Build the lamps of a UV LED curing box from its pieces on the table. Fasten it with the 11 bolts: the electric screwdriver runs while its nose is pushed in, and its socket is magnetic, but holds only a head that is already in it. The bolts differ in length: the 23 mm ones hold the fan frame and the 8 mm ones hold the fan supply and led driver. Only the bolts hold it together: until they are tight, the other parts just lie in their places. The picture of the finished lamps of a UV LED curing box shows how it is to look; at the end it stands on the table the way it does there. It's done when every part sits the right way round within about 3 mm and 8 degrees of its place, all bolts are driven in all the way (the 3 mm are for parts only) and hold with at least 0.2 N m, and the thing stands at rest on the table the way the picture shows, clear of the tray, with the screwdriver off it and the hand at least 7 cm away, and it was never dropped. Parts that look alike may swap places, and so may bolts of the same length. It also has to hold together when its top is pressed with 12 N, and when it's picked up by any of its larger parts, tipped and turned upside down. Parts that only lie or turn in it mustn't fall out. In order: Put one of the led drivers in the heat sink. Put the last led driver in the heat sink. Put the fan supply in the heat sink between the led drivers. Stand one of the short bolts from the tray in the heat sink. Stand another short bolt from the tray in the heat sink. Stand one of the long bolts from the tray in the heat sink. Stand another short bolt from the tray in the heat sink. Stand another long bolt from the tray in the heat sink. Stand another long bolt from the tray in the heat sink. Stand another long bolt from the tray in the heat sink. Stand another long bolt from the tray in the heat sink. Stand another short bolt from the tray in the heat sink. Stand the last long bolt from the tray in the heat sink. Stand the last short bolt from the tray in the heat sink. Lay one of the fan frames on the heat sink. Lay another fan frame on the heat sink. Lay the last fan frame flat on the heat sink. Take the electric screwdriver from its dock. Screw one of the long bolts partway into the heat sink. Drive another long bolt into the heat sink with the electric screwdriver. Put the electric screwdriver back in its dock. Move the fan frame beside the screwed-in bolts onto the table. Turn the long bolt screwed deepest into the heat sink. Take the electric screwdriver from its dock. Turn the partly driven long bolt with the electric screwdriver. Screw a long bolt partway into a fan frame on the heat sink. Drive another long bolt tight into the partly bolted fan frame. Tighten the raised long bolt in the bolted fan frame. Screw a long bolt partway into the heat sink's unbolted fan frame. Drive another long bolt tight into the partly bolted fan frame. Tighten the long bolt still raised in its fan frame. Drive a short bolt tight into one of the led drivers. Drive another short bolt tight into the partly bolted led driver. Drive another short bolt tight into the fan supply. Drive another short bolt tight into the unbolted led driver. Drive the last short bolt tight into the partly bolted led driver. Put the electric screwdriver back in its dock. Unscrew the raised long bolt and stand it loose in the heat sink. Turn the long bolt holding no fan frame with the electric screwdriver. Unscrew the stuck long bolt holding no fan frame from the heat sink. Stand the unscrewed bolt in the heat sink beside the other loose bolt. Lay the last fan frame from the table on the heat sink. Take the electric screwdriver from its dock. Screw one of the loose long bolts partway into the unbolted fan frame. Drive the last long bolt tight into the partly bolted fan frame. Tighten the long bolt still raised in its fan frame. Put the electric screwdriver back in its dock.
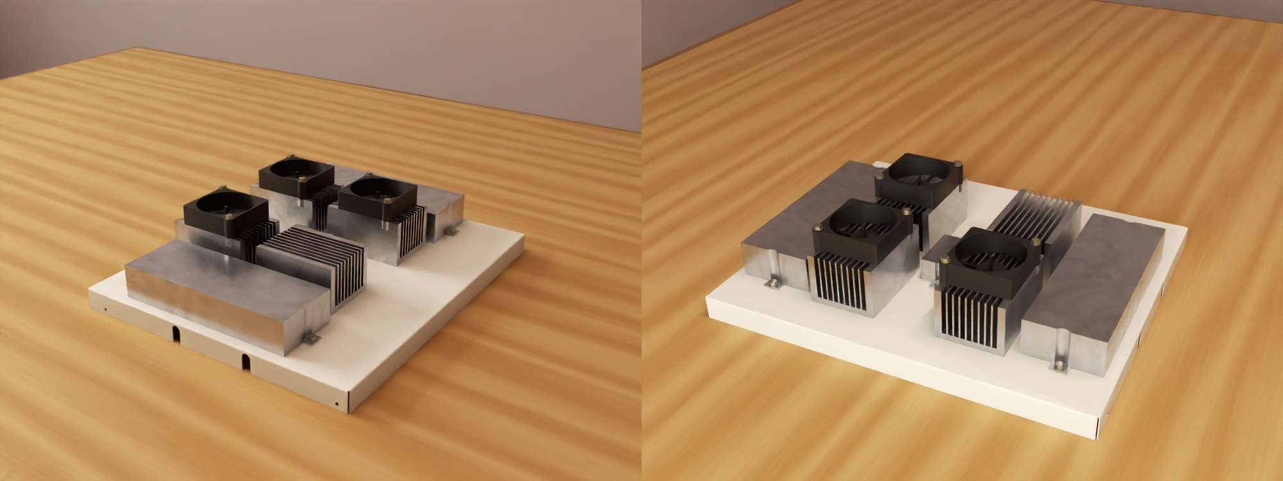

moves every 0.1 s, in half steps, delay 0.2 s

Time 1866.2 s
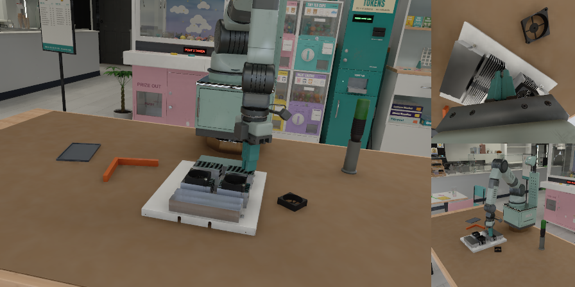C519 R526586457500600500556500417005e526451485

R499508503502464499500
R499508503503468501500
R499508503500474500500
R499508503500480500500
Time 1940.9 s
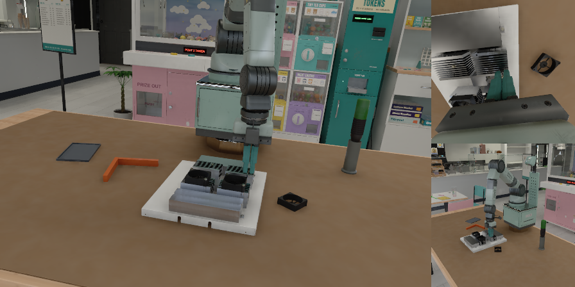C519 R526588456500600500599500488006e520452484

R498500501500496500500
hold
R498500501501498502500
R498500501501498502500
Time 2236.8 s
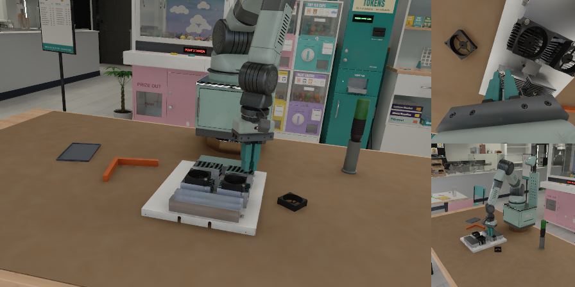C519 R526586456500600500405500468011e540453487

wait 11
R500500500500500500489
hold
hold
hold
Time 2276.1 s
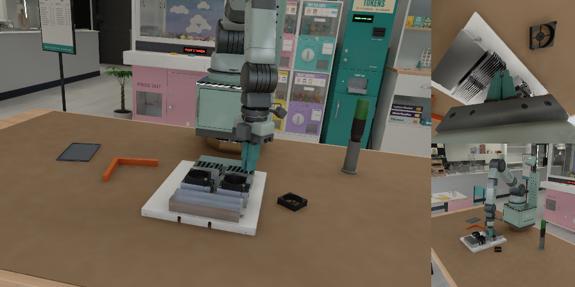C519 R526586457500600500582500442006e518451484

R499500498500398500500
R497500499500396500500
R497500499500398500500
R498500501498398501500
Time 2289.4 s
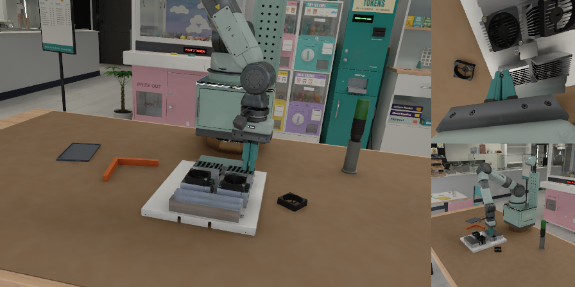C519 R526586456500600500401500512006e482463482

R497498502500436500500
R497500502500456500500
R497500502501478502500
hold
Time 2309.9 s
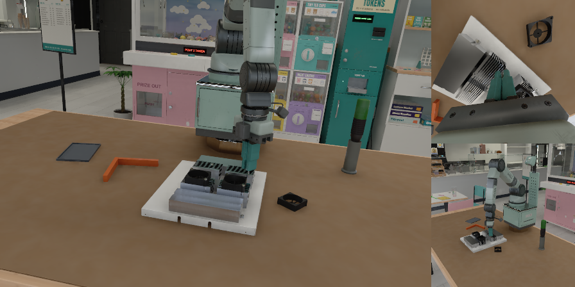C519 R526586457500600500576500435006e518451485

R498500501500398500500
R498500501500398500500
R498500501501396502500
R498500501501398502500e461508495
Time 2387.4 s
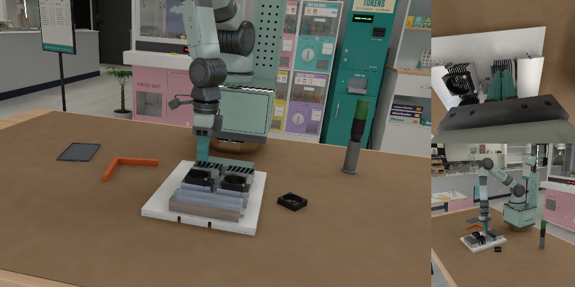C519 R496587469500600501511499599006e480452492

R501508502
R501508502
R498508501
R498508501
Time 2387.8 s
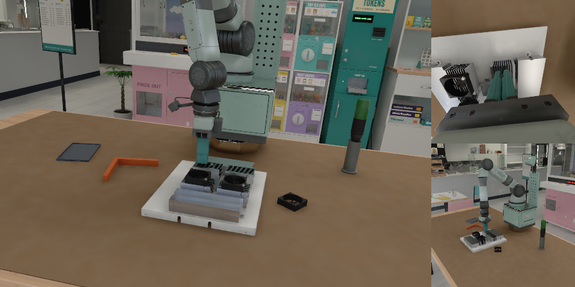C519 R496589469500600501511499599006e481453491

R500508500
hold
R500500500
hold
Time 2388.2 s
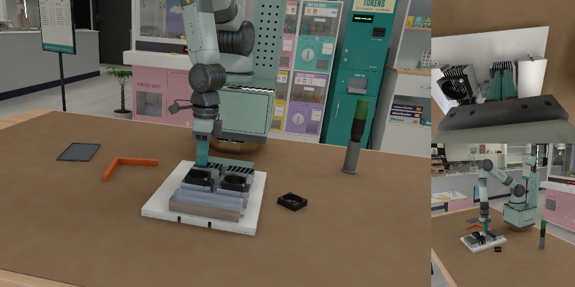C519 R495590469499600501511499599006e481454490

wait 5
R500500500500500500514
R500500500500500500505
hold
hold
hold
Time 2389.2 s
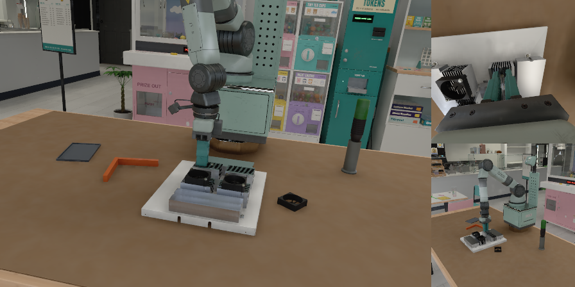C519 R495590469499600501511499599011e481454490

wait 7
R500498500
R500486500
R500474500
R500466500
R500466500
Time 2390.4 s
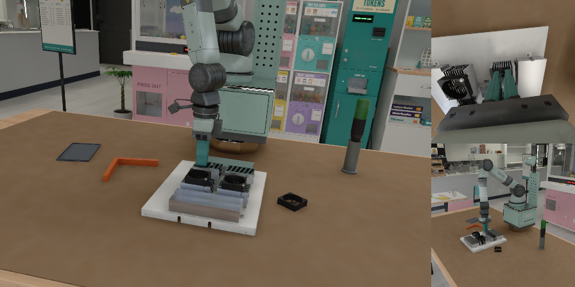C519 R495588469499600501511499599011e480452492

R500468500
R501472502
R500482500
hold
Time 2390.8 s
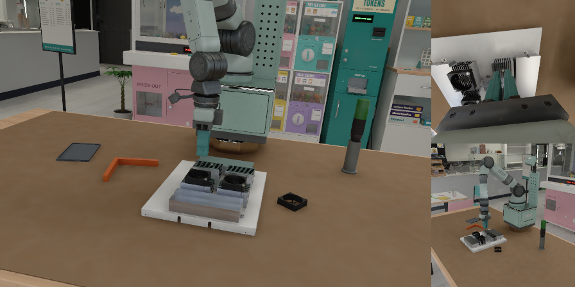C519 R496582469499600501511499599011e478448498

hold
hold
hold
hold
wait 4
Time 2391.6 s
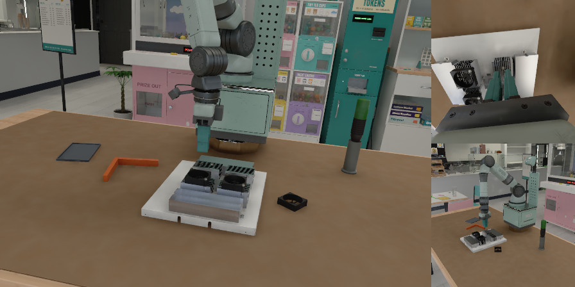C519 R496580469499600501511499599011e478447498

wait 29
R500498500
R500486500
R503470498500502500540
R524464481499510498540
R547468466500520500540
R572482453500528500540
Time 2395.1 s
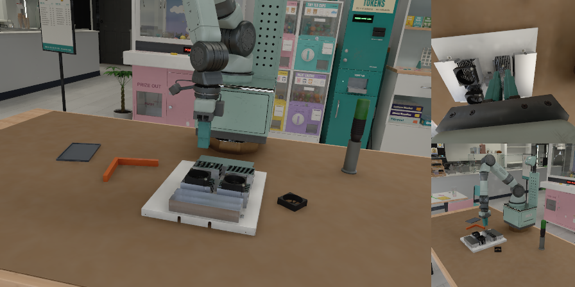C519 R497575468500600500514500599012e478445501

R587496450500532500540
R596506449500534500528
R595512452500534500500
R596518459499534498500
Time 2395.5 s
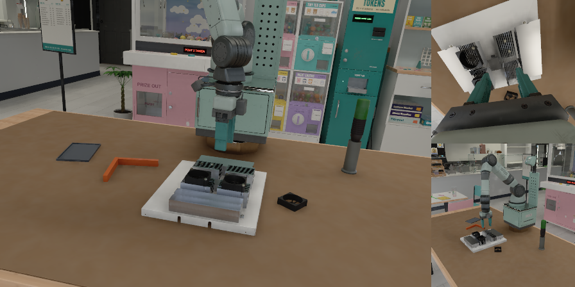C519 R514573458500600500535500594069e489446494

R597524465497532499500e569530455
R601532470498530501500
R598536477500530500500
R597544482499528498500
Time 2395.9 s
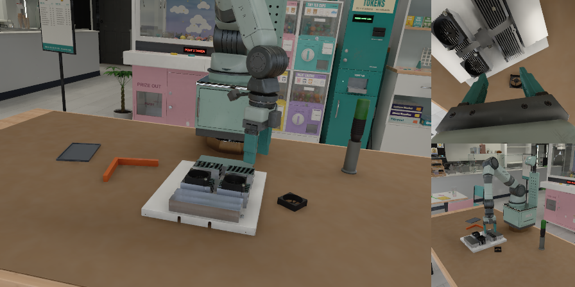C519 R534578450499600500556500583069e504452484

R586550487499526498500
R568558493500518500500
R544560497500512500500
R523556499
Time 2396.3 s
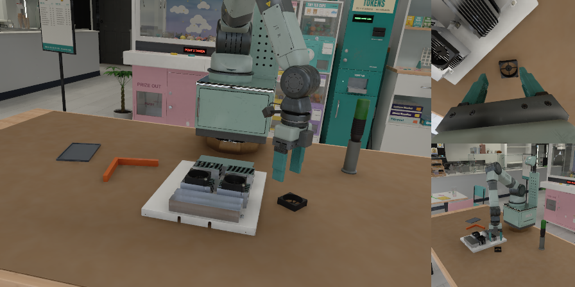C519 R552588447500600500570500572069e519461477

R506542498
R499526498498502501500
R500510500
hold
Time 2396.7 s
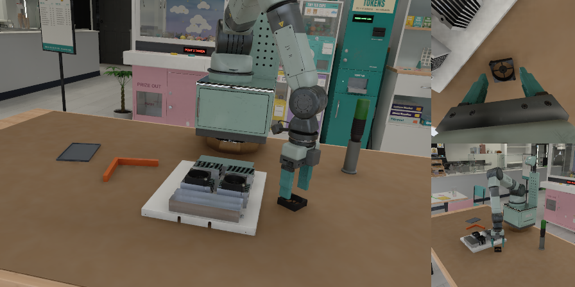C519 R555598447499600500572500569069e525468474

hold
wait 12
R500502500
R500514500501498497500
R500526500
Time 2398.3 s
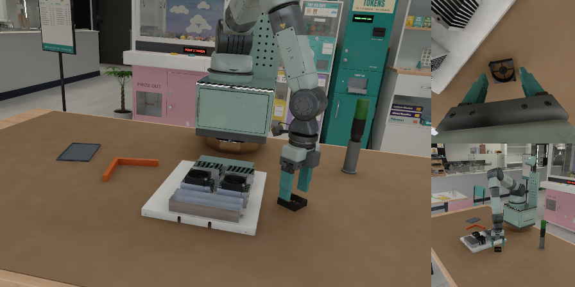C519 R555598447499600500572501569069e525468474

R500532500
R500530500
R500518500
hold
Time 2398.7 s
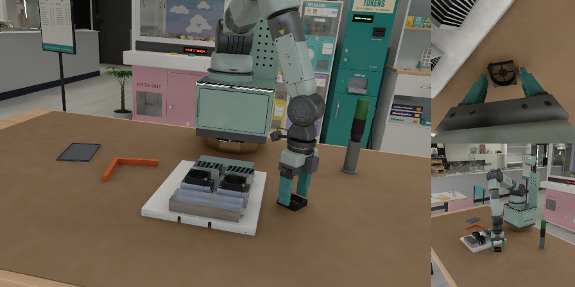C519 R555603447500600500572500570069e526472472

hold
R500500500500500500460
R500500500500500500460
R500500500500500500460
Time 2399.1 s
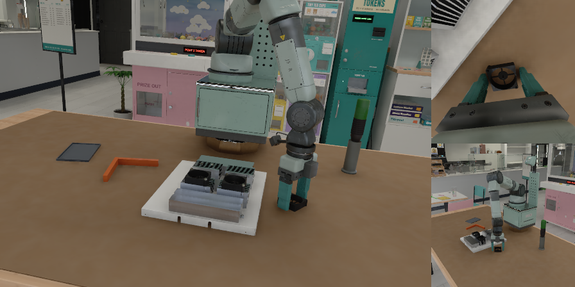C519 R555604447500600500572500570069e527473472

R500500500500500500460
R500500500500500500490
R500500500500500500490
R500500500500500500490
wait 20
R500494500
R500478500
R494456502500506500500
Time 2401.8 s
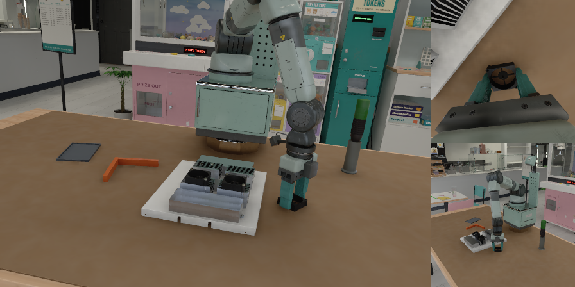C519 R555604447501600500572500570052e527473472

R475434505500518500500
R451424514500534500500
R429428524500554500500
R416440536503568501500
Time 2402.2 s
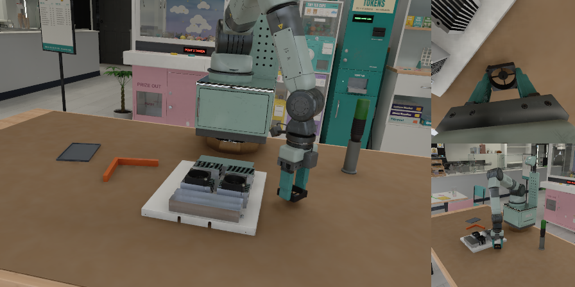C519 R551594448500600499577500563052e522462477

R410454542503574501500
R406466547503578501500
R416482548502576499500
R433498543500564500500
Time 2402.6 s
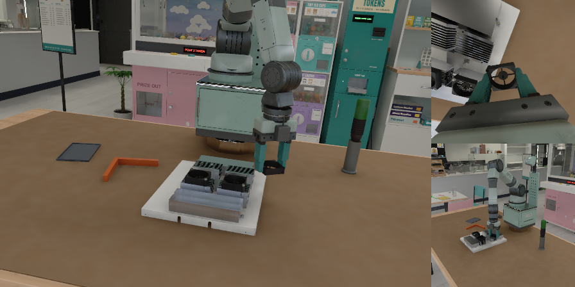C519 R534582455500600500598500520052e514449486

R459516528501540502500
R479528515501520502500
R492524506
R499512503
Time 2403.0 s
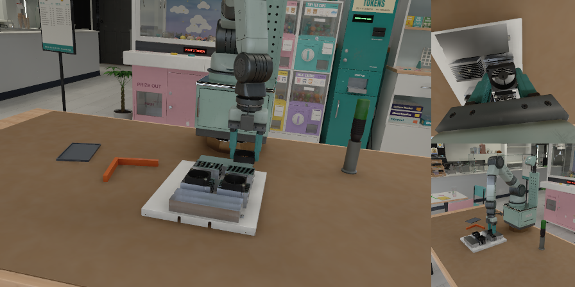C519 R522583463500600500598500481052e513448487

R502506499
R500506500
R500506500
R500506500
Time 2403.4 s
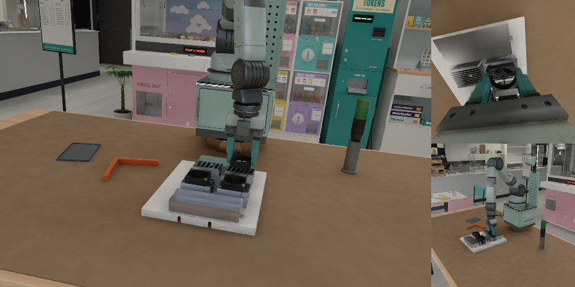C519 R521586463500600500598500479052e513449486

hold
hold
hold
hold
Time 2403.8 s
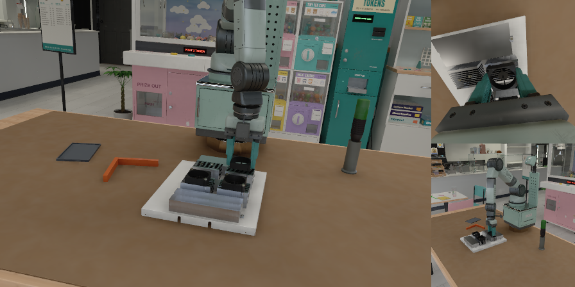C519 R521587463500600500598500479052e514450485

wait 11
R501502502
R499506503
R499510503
R500510500
R502508499
R500508500
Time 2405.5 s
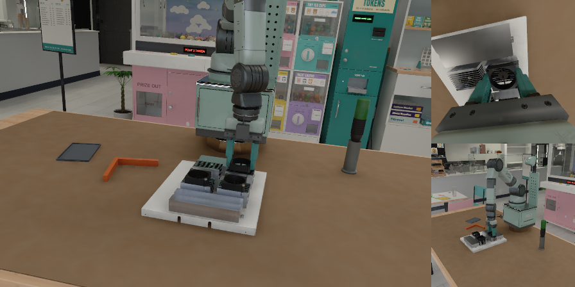C519 R521588464500600500598500479052e514451484

R500510500
R500510500
R500500500
hold
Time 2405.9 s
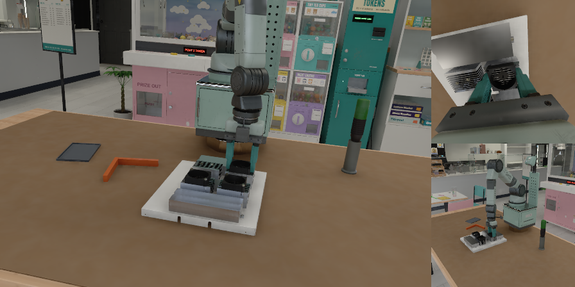C519 R521590464500600500598500479052e515452484

hold
hold
hold
hold
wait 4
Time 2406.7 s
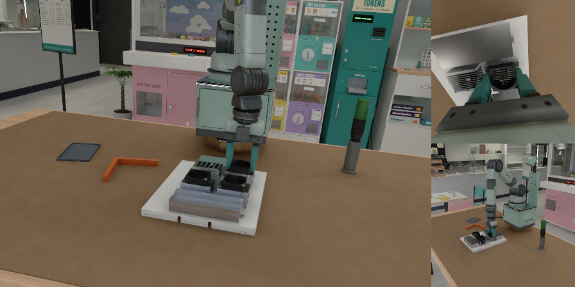C519 R521590464500600500598500479052e515452484

R500500500500500500514
R500500500500500500509
hold
hold
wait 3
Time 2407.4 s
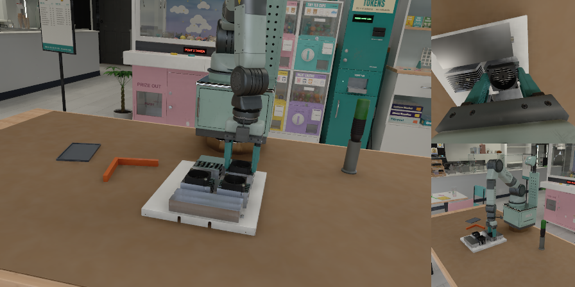C519 R521590464500600500598500479061e515452484

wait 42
R500490500
R499472498
R511452498500496500500
R530438494500490500500
R553432496500484500495
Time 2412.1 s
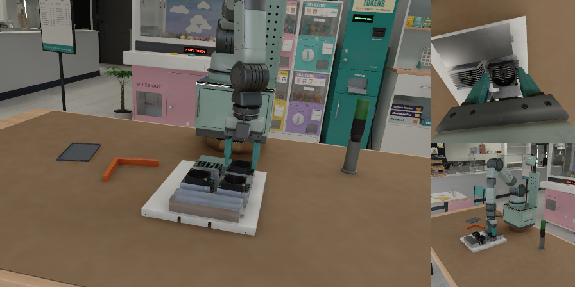C519 R522584463500600500598500480061e514448487

R571436498500478500500
R589442502500472500500
R593450509500470500506
R597452514500470500500
